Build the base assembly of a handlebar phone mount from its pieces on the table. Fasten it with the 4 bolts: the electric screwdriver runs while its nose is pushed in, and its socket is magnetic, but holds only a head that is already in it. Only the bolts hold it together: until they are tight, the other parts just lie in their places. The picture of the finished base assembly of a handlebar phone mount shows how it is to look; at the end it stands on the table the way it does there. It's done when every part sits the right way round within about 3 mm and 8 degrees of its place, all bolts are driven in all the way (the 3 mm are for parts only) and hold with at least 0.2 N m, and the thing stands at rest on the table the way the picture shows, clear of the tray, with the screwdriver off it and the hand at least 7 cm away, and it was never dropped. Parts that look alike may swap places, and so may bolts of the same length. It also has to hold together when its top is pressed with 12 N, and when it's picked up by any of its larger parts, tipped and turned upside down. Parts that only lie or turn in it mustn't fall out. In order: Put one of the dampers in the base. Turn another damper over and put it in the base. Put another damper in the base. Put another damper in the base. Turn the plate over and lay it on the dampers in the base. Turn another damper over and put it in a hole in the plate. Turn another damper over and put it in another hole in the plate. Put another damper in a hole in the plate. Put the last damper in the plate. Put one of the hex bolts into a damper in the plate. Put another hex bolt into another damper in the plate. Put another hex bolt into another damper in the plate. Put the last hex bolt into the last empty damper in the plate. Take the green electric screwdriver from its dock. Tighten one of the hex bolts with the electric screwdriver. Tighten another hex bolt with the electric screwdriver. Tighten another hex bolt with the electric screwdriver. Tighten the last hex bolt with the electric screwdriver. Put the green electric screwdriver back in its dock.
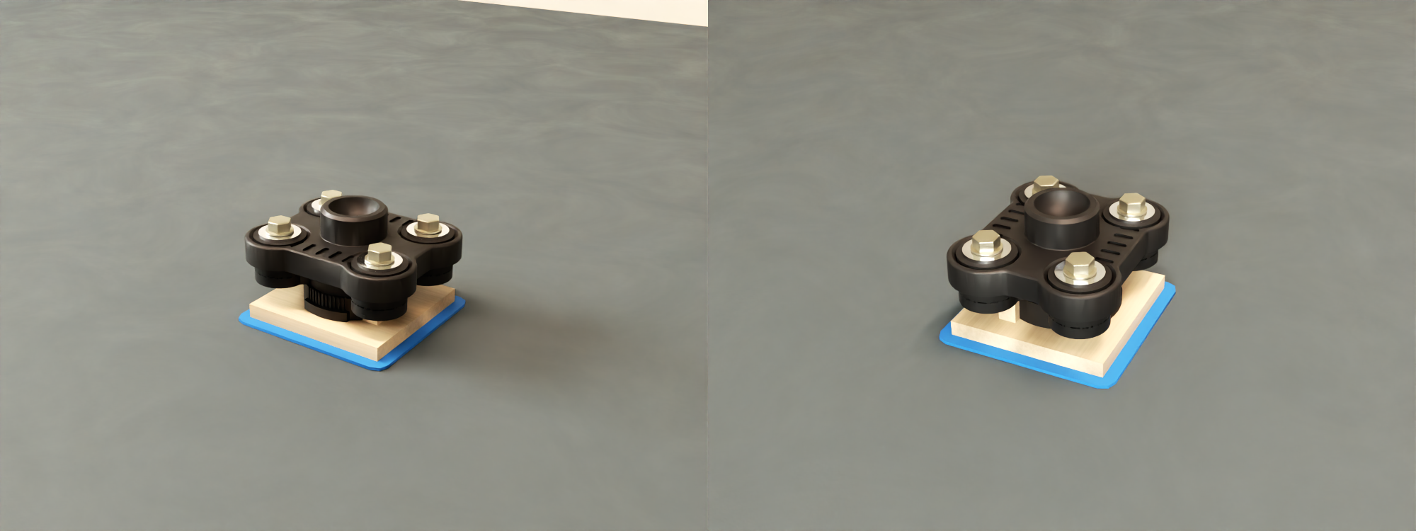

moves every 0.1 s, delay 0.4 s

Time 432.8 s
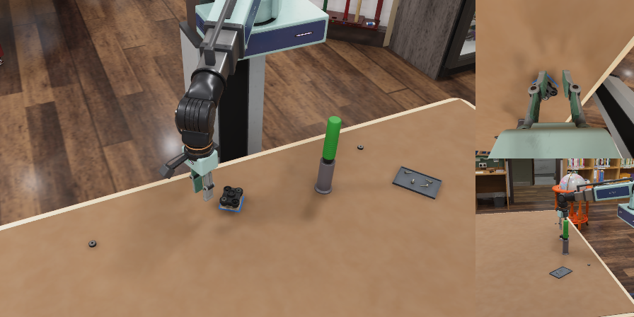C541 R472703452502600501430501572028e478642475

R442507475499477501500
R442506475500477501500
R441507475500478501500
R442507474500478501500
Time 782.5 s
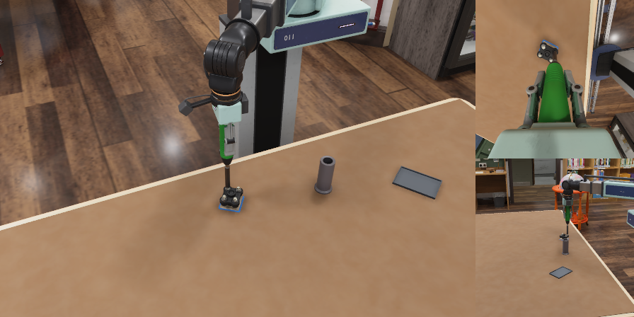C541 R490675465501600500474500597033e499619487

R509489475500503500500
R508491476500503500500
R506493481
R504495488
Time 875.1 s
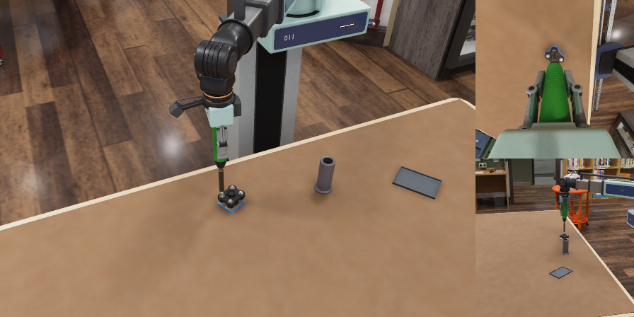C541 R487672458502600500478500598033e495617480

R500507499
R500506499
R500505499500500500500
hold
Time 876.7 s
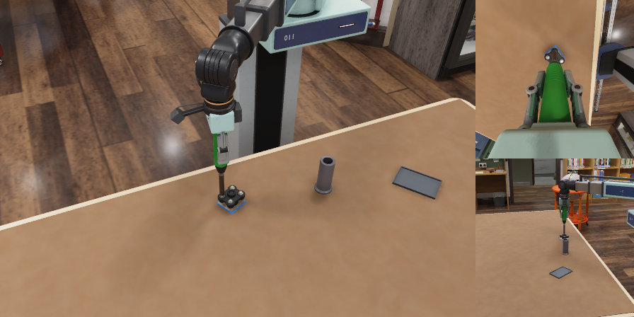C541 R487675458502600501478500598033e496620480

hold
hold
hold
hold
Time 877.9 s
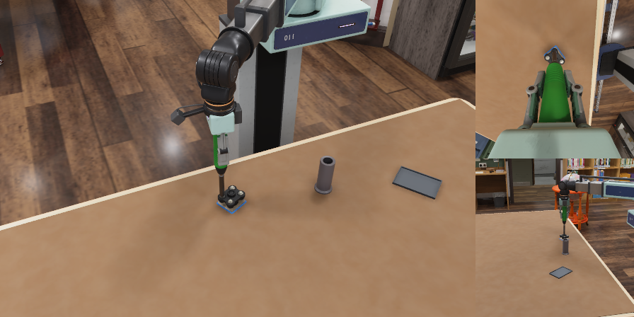C541 R487676458502600501478500598033e496621480

R500504500
hold
R500504500
R500504500
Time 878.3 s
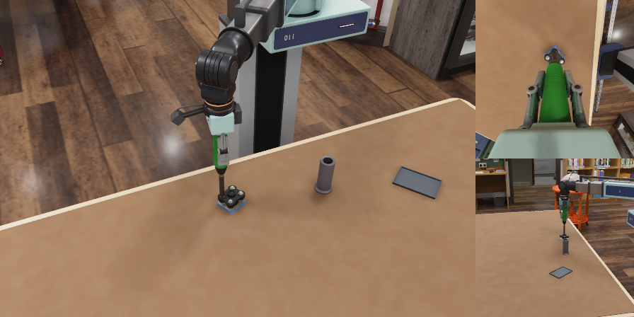C541 R487677458502600501478500598033e495621480

hold
R500504500
hold
R500505500
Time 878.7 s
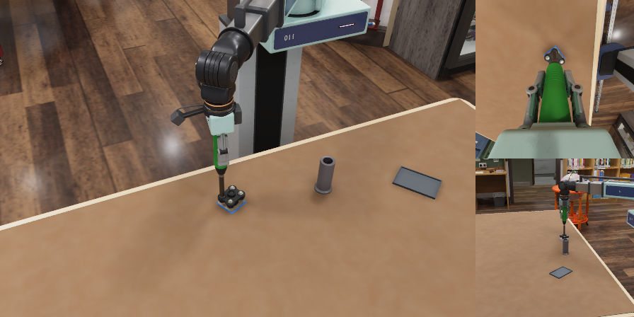C541 R487677458502600501478500598033e495621480

hold
hold
hold
hold
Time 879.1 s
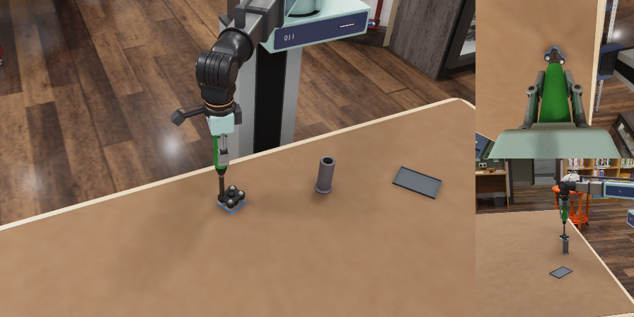C541 R487677458502600500478500598033e496621480

hold
R500505501
hold
R500505498
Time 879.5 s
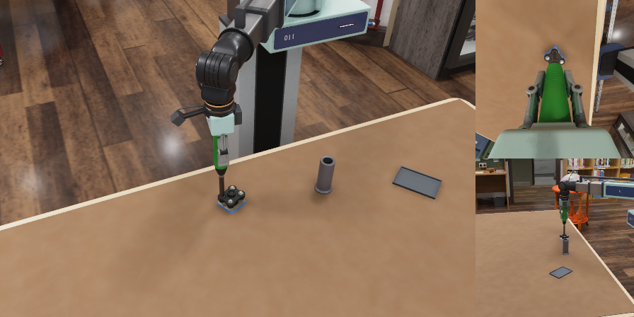C541 R487677458502600500478500598033e496621480

hold
hold
hold
hold
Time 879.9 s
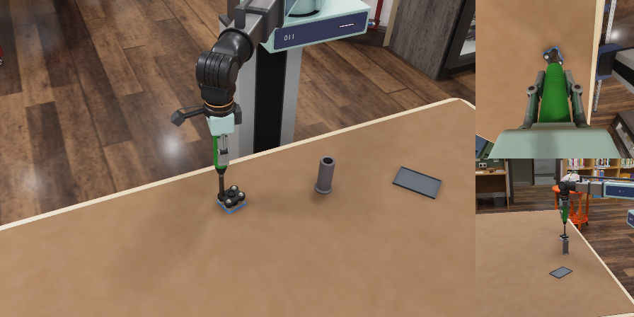C541 R487677459502600502478499597033e496621480

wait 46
R500504499
R500502500499498500500
R500501501499497500500
R500499501499497500500
R500499501499497500500
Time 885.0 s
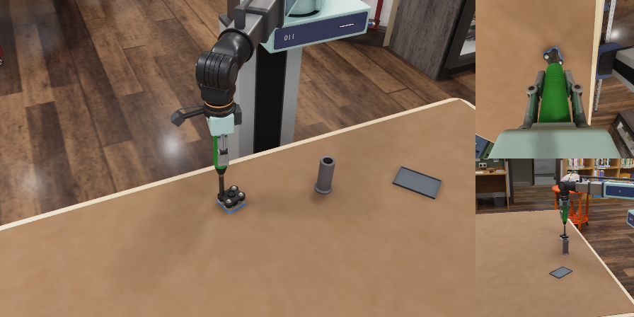C541 R487677459502600502478498598033e495621479

R500500501
hold
hold
hold
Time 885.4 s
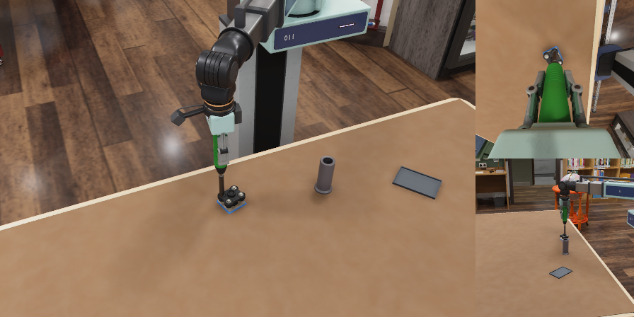C541 R487677459502600501476499597033e496621480

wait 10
R500500500
R500499500
R500497500
R500494500
hold
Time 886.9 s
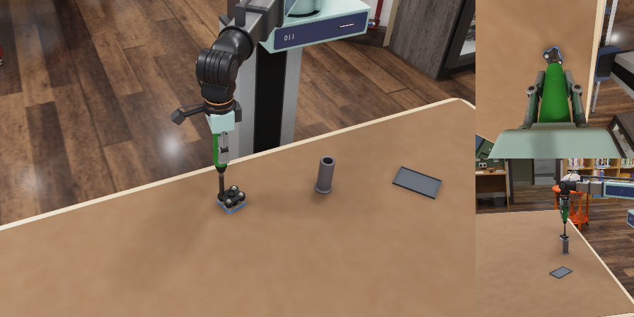C541 R487676459502600501474500597033e496621481

R500495500
hold
hold
hold
hold
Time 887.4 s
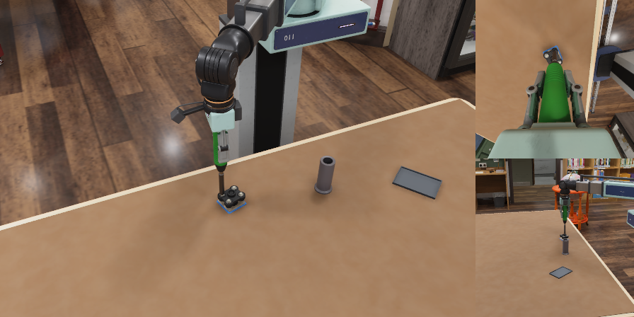C541 R487675459502600501474500597033e496620481

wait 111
R501497500
R502493500500501500500
R506491501500502500500
R511494502500503500500
R513498502500504500500
R510502501
R505503500
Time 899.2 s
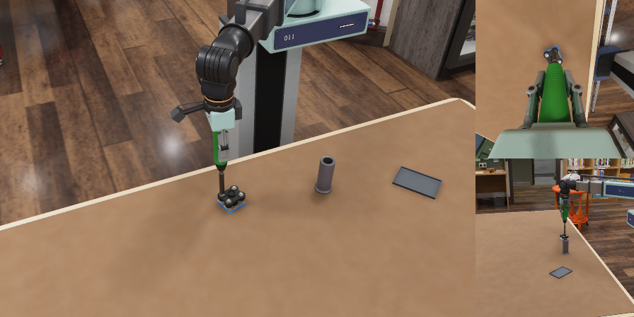C541 R487674459502600501474500597033e496619481

R501504500
R500504500
R500503500
R500503499
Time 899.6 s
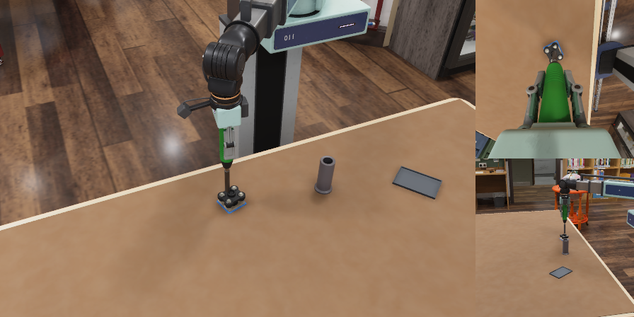C541 R491673460501600501478500598033e499618481

R500502499
R499499499
R499495500
R499492500
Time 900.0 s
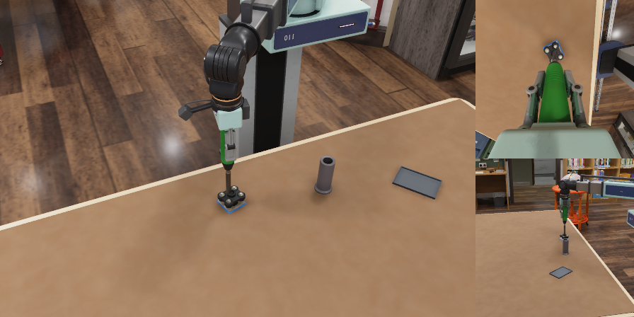C541 R491674460502600501478500598033e499619481

R500488500
R500488500
R500492500
hold
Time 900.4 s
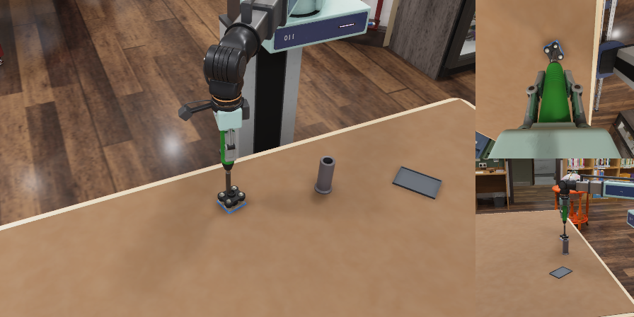C541 R491674459502600501478499598033e499619481

hold
hold
hold
hold
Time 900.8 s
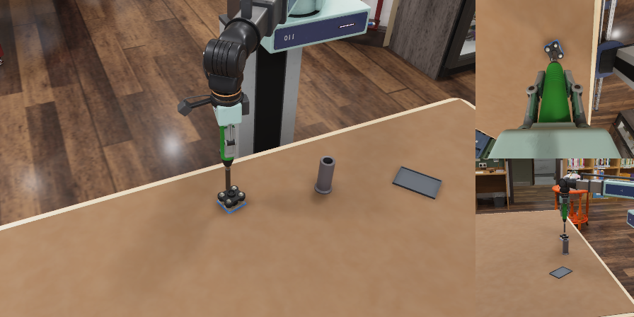C541 R491671459502600501478500598033e499616481

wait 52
R502498501
R507497502
R515495504
R528492506
R540488509
R550486511
R555485512
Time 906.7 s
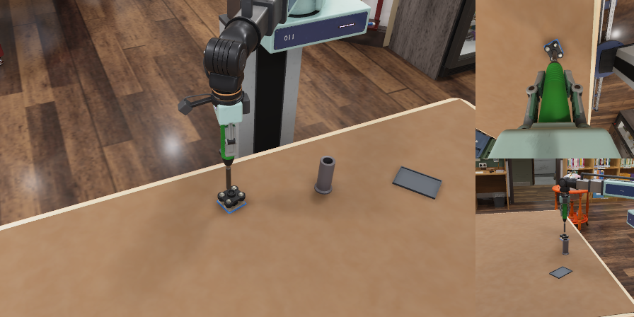C541 R491670460502600501478500598033e500616482

R558484513
R559483513
R558482513
R557482512
